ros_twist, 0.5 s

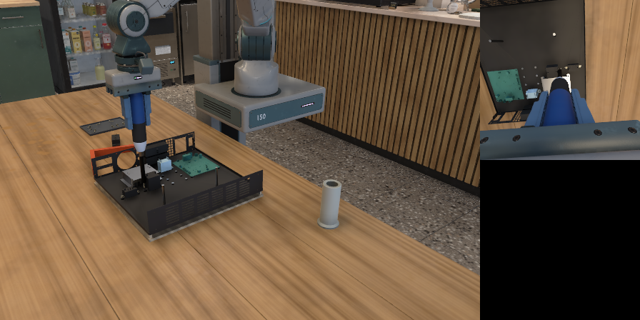R 265 -506 956, 0 -1 -100, 1 -100 1, 33. Base. Camera 1146 -868 1304, -72 54 -43, 59 81 0

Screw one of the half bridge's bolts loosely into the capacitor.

twist: {linear: {x: 0.000, y: 0.001, z: -0.012}, angular: {x: 0.00, y: 0.00, z: 0.00}}
gripper: {position: 0.023}
cmd_vel: {linear: {x: 0.000, y: 0.000}, angular: {z: 0.000}}
